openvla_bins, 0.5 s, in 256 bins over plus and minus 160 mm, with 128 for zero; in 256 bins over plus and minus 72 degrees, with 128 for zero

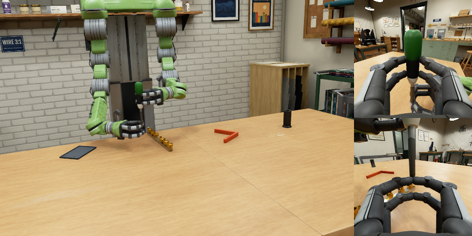R -152 53 1390, 94 4 -33, -33 25 -91, 0, tips 18 -7 130, 18 6 130, -18 6 130, -18 -6 130. L -160 -86 1361, -66 20 -72, -75 -12 66, 21, tips 19 18 145, 18 -19 145, -18 -19 145, -18 19 145. Base. Camera 1242, -5 -97 -25

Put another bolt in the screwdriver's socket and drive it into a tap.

128 123 126 128 128 128 0 128 138 119 128 115 114 128 115 114 128 140 114 128 128 128 128 128 128 13 128 128 128 129 128 128 129 128 128 128 128 128 128 128 128
